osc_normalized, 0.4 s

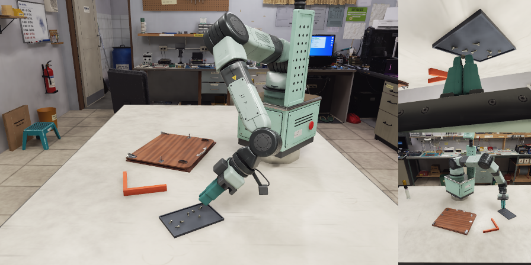R -96 496 48, 50 46 -74, -68 73 0, 6. Camera -596 1012 487, 67 -66 -33, -70 -72 1

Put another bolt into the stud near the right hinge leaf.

[0.058, 0.000, 0.097, -0.285, 0.277, 0.153, 0.84]
